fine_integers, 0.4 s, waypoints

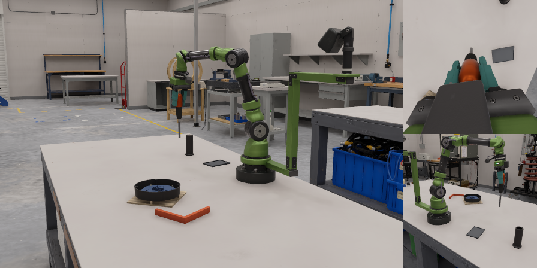R 215 -360 304, 4 -18 -98, -97 -23 0, 36. Camera 932 1552 513, -39 -90 -17, -92 40 0
21510,-35996,30425,23682,-18730,2103,3581

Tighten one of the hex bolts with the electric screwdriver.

29683,-23915,29526,26933,-14260,2347,0
